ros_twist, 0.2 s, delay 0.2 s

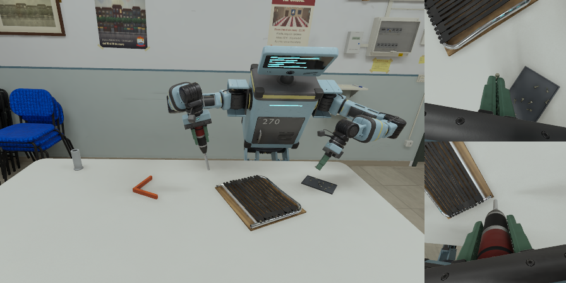R 448 -431 261, -6 21 -98, 13 -97 -22, 37. L 427 108 128, 12 -49 -86, -92 28 -29, 2. Base. Camera 1411 -408 654, -92 2 -38, 1 100 2

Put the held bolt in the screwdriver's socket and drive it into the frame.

right_twist: {linear: {x: 0.007, y: 0.224, z: -0.024}, angular: {x: 0.26, y: -0.14, z: 0.73}}
right_gripper: {position: 0.027}
left_twist: {linear: {x: -0.006, y: -0.149, z: -0.115}, angular: {x: -0.60, y: 0.52, z: 0.77}}
left_gripper: {position: 0.000}
cmd_vel: {linear: {x: 0.000, y: 0.000}, angular: {z: 0.00}}
